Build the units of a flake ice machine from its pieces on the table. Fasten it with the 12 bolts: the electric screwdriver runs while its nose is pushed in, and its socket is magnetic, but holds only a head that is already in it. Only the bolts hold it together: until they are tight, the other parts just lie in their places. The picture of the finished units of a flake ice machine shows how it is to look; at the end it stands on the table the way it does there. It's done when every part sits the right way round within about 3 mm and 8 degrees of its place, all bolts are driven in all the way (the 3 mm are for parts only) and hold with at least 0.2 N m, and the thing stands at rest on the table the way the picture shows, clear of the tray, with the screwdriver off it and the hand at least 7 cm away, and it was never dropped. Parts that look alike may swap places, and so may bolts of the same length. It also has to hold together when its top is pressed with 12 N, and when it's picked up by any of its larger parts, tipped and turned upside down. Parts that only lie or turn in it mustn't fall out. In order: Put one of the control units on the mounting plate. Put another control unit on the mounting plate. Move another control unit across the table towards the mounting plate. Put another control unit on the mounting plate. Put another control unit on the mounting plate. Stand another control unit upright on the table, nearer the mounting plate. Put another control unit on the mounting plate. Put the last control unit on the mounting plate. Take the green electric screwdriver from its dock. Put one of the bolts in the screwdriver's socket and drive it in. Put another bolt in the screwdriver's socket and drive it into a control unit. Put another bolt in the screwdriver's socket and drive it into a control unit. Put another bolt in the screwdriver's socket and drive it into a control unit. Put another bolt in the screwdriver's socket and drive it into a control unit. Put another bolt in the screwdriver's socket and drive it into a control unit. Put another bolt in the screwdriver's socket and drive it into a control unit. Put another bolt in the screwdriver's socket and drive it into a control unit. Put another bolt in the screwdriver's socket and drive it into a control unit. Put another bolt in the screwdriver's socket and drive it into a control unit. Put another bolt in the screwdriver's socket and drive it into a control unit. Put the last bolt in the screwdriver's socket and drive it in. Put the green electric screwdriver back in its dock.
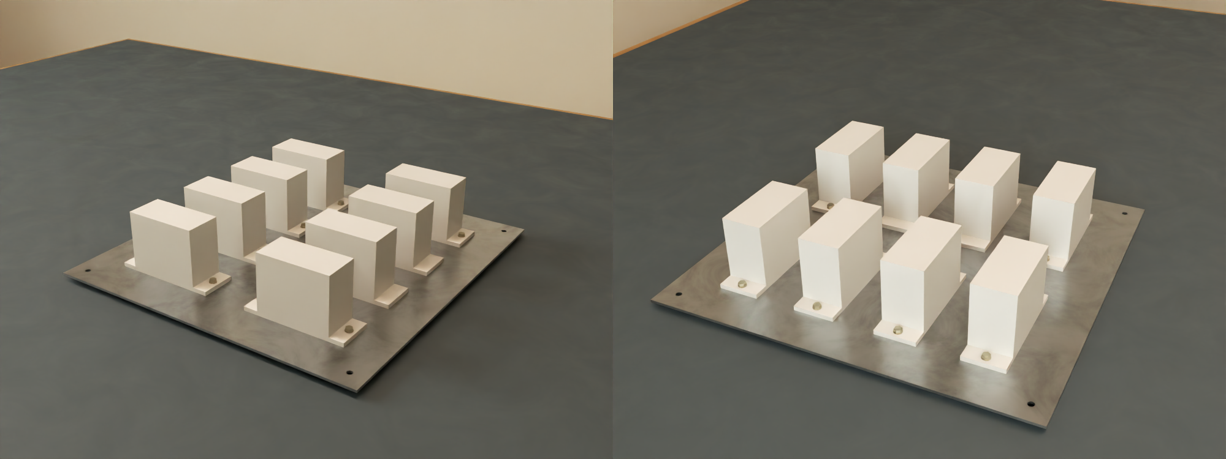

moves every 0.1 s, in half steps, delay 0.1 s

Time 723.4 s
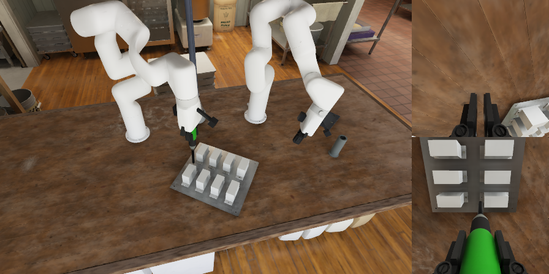C546 R487660406505600498458501409034e405577476 L609698438467592481482474405008e565576502

R501522502 L546500543526430500500
R501516502 L547502544524426499500
L547502544523426500500
L546502546521426501500
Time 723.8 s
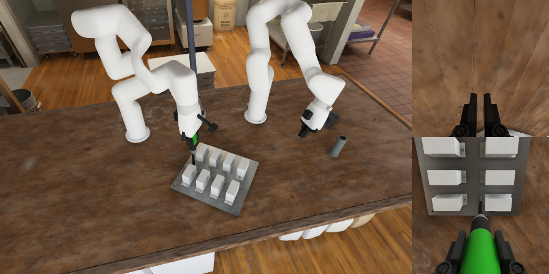C546 R487666406506600498458500409034e406577475 L619698448475596484535493407008e562577502

L543502545520428500500
L543500545519428498500
L544500544517426499500
L545500541517428499500
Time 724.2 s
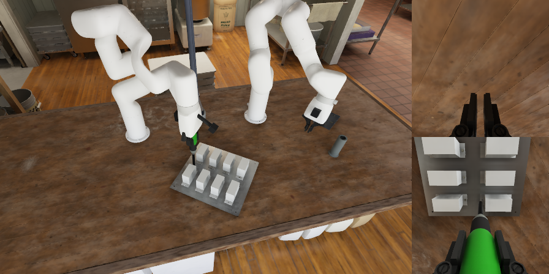C546 R487666406506600498458500409034e406577475 L629699458484598486580505440008e561577501

L546500543514426499500
L544502544513426497500
L544502544512426499500e509500483
L546500543510424497500
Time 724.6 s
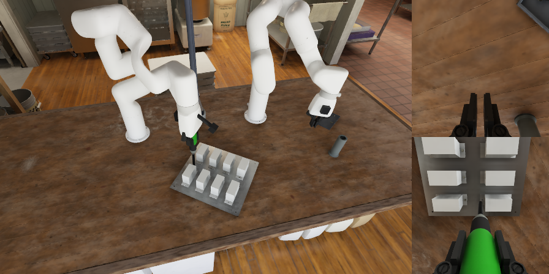C546 R487666406506600498458500409034e406577475 L638699467490599490599509492008e563577499

L545498541510426497500
L544500544508424497500
L546502543506424495500
L545502541505428496500
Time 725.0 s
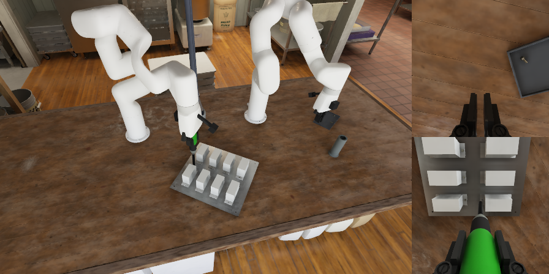C546 R487666406506600498458500409034e406577475 L648699477497600493588506548008e566577496

L543500540505430496500
L537502537505436496500
L532504531504446495500
L524510524502460496500
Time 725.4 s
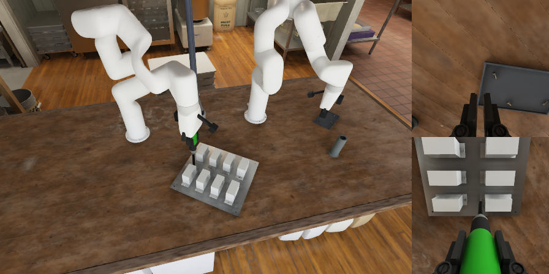C546 R487666406506600498458500409034e406577475 L657699486502600496552502585008e572576497

L514518515502474499500
L506514508502486499500
L501506502
hold
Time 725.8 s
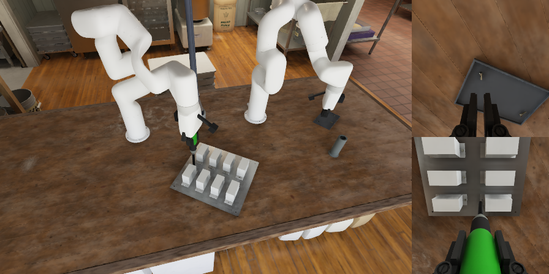C546 R487666406506600498458500409034e406577475 L661702490504600498531500595008e577576498

hold
L500500500
hold
hold
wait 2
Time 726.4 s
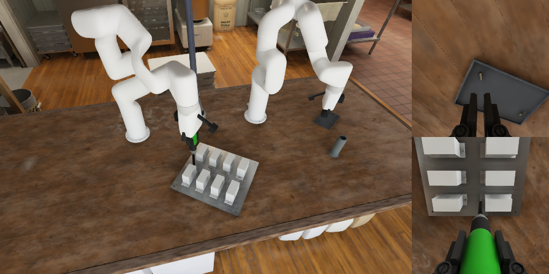C546 R487666406506600498458500409034e406577475 L661702490505600499531500595008e577576498

hold
hold
hold
hold
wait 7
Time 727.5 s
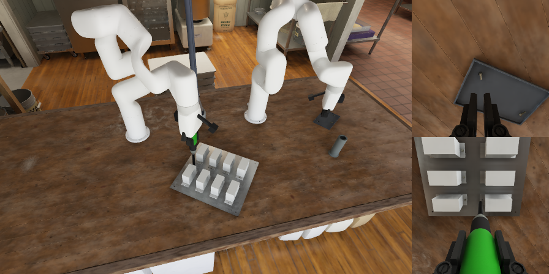C546 R487666406506600498458500409034e406577475 L661702490505600499532500595008e577576498

hold
hold
hold
hold
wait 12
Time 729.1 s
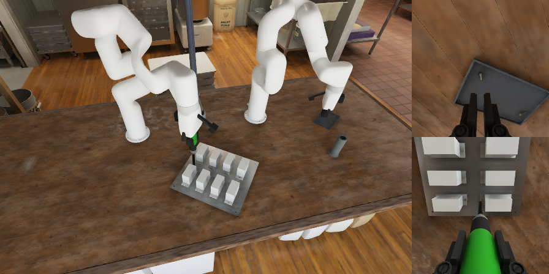C546 R487666406506600498458500409034e406577475 L661702490505600499532500595008e577576498

hold
R499498498 L500504500500502500500
R499500496 L499512498500506500500
R498502494 L497522500500510500500
R498506494 L499528498500510500500
R499508496 L502532499500510500500
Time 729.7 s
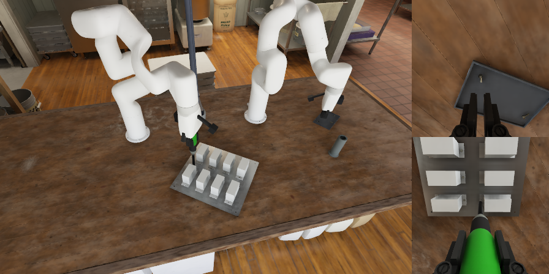C546 R487666405506600498458500409034e406577474 L661705490505600498536500593008e580577499

R500512497 L502530499
R500510500 L502526499500502500500
R498508501 L500518500
R500506500 L500512500
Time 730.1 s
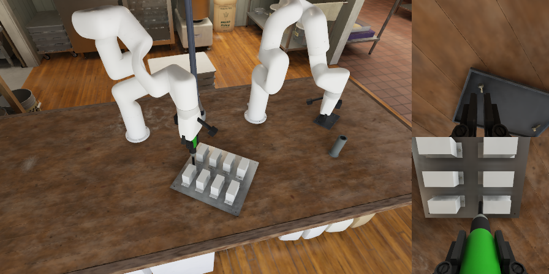C546 R487668404506600498458500409034e407577473 L661711489504600498540500592008e587578502

R500504500 L498506501
L498506501
R499502498
L500502500
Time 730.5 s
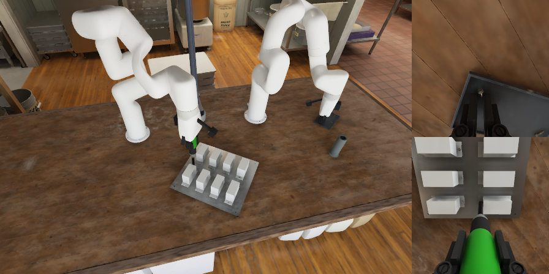C546 R487669405506600498458500409034e407577473 L661713489504600498540500592008e589578502

R502504499
R504504502
R504502505
R501496504
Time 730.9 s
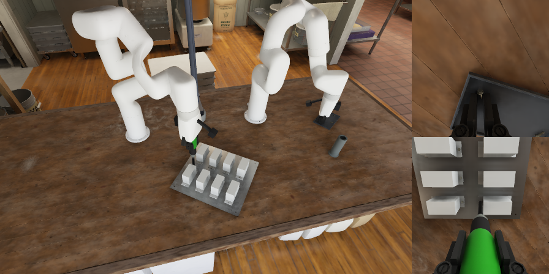C546 R487670404505600498458501409034e408576473 L661713489504600498540500592008e589578502

R497496502
R494498499
R499500498
R502500499
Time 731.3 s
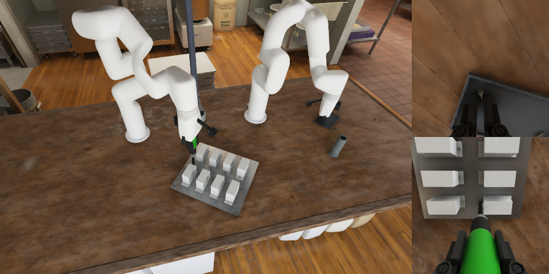C546 R487670405506600497458500409034e407577474 L661713489504600498540500592008e589578502

R502500499
R502498499
hold
hold
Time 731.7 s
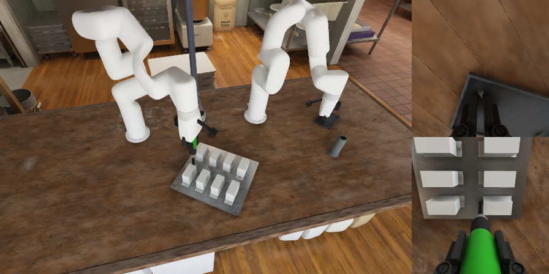C546 R487670405506600498458500409034e408576473 L661713489504600498540500592008e589578502

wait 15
R500500500 L500500500500502500492
R500502500 L500502500
R500504500 L500502500500500500500
R503504500
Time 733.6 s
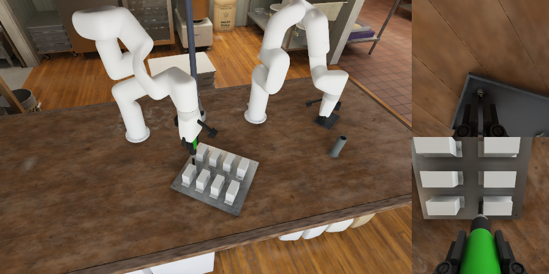C546 R487671405506600498458500409034e408576473 L661713489505600498541500591003e589578503

R501504502
R498502501
R496504501
R498504497
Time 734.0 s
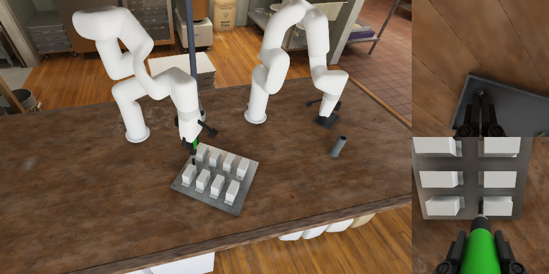C546 R487671405505600498458500409034e408576473 L661713489504600498540500591002e589578503

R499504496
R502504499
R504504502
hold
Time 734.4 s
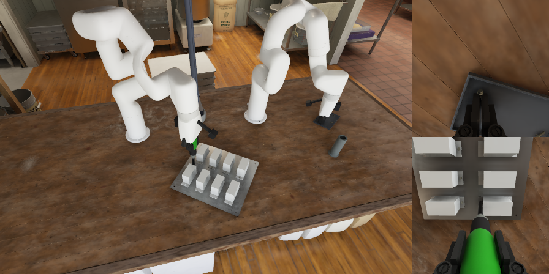C546 R487671404505600498458501409034e408576472 L661713489504600498540500591002e589578503

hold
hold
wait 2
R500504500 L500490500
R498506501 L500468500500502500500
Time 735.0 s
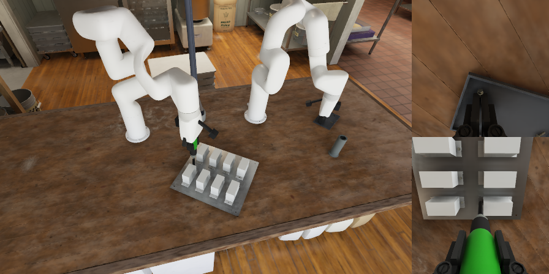C546 R488671404505600498458500409034e408576472 L661713489504600498540500591002e589578503

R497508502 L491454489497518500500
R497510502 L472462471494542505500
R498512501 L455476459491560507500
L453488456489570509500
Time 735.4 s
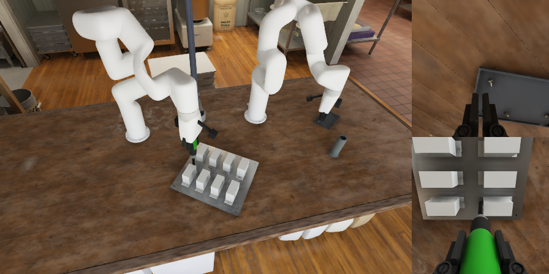C546 R487672405505600498458500409034e408576472 L657705485502600494559504581004e579577499

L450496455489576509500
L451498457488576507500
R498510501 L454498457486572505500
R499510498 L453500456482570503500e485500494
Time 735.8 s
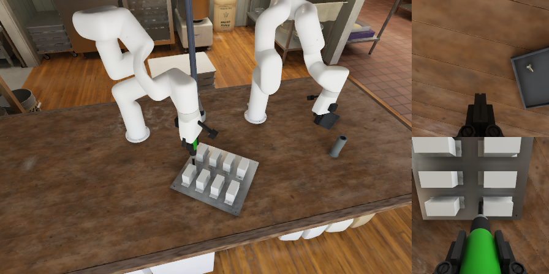C546 R487672405505600498458500409034e408576472 L646704476491599487592513537000e573576497

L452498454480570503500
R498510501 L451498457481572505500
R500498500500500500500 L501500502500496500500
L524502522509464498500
